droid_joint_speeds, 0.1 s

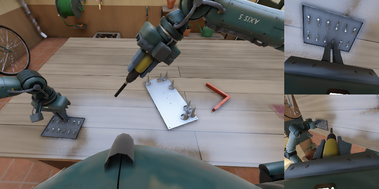R joints 93 43 -79 112 -69 67 68, 410 -34 260, 0 61 -80, 0 -80 -61, 35. L joints 89 59 -110 105 -96 70 -145, 433 293 23, 0 1 -100, 21 98 1, 8. Torso joints 329. Base. Camera 107 -10 494, 66 -8 -75, -13 -99 0

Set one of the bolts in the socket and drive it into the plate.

[0.00, 0.00, 0.00, 0.00, 0.00, 0.00, 0.00, 0.99, -0.04, 0.04, 0.00, 0.01, 0.00, -0.06, -0.02, 0.92, 0.000, 0.000, 0.000, 0.00]
